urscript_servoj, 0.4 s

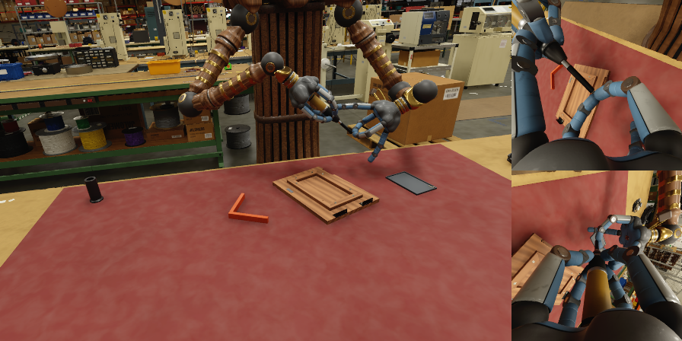R joints 68 46 -95 136 63 -70 32, 512 0 242, 21 72 -66, 80 27 54, 24, tips 0 -21 177, 23 0 178, 1 22 177, -20 2 178. L joints 67 36 -82 107 92 -91 21, 535 90 157, -22 -80 -56, -97 26 0, 0, tips 0 7 163, 130 0 170, 0 -7 163, -129 0 169. Torso joints 361. Base. Camera 1595 -454 589, -89 13 -44, 17 98 -5
servoj([1.1786, 0.7941, -1.6566, 2.3762, 1.1034, -1.2232, 0.5581]) # right
rq_move(224) # right
set_thumb([0.000, -0.021, 0.177]) # right
set_index([0.023, 0.000, 0.178]) # right
set_middle([0.001, 0.022, 0.177]) # right
set_ring([-0.020, 0.002, 0.178]) # right
servoj([1.1774, 0.6261, -1.4331, 1.8675, 1.6014, -1.5900, 0.3721]) # left
rq_move(255) # left
set_thumb([0.000, 0.007, 0.163]) # left
set_index([0.130, 0.000, 0.170]) # left
set_middle([0.000, -0.007, 0.163]) # left
set_ring([-0.129, 0.000, 0.169]) # left
set_torso([0.361])
set_base([0.000, 0.000, 0.0000])

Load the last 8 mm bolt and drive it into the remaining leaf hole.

servoj([1.1774, 0.7956, -1.6547, 2.3775, 1.1041, -1.2249, 0.5603]) # right
rq_move(243) # right
set_thumb([-0.003, 0.005, 0.160]) # right
set_index([-0.012, 0.000, 0.154]) # right
set_middle([0.001, -0.014, 0.152]) # right
set_ring([0.015, 0.001, 0.153]) # right
servoj([1.1759, 0.6246, -1.4322, 1.8699, 1.6020, -1.5892, 0.3750]) # left
set_thumb([0.000, 0.004, 0.161]) # left
set_index([0.131, 0.000, 0.169]) # left
set_middle([0.000, -0.006, 0.162]) # left
set_ring([-0.131, 0.000, 0.168]) # left
set_base([0.000, 0.000, 0.0003])
